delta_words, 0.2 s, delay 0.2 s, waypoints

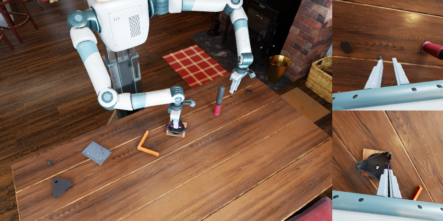R 39 1123 867, 0 100 0, -19 0 -98, 2. L 429 1127 1166, -7 100 3, -70 -3 -71, 29. Base. Camera 1220, -1 75 66, 100 2 0

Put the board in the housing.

R right 1 tipaway 0 open 1 L right 20 down 50 away 18 tipnear 1 ccw 13 tipright 4 close 6 B500500500
